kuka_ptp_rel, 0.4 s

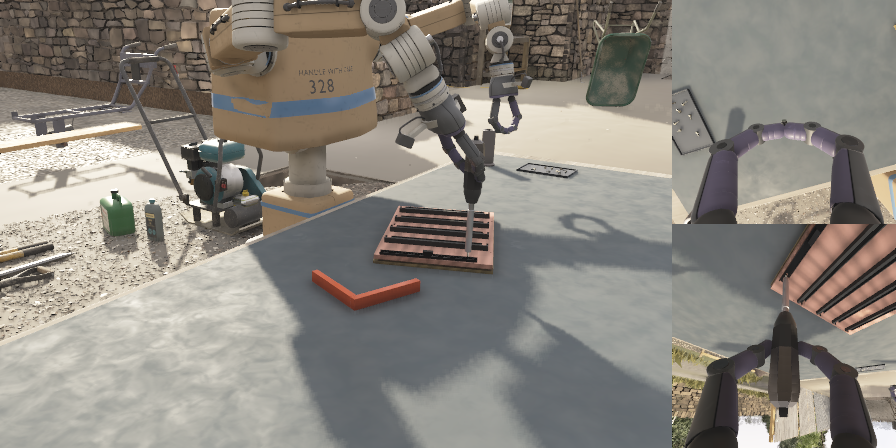R joints 108 36 -103 70 -57 23 -13, 574 -229 941, 31 45 -84, -83 56 0, 22, tips 0 -18 145, 0 20 145. L joints 124 54 -115 118 -74 7 -132, 400 331 902, 20 -5 -98, -26 -97 0, 0, tips 0 7 130, 0 -6 130. Torso joints 416. Base. Camera 1011 -1168 1196, -58 74 -33, 79 62 0

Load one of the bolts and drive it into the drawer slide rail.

R: PTP_REL {A1 -0.78, A2 0.49, A3 0.16, A4 0.36, A5 0.84, A6 -0.45, A7 -0.20}
R: GRIP(7.1)
L: GRIP(0.5)
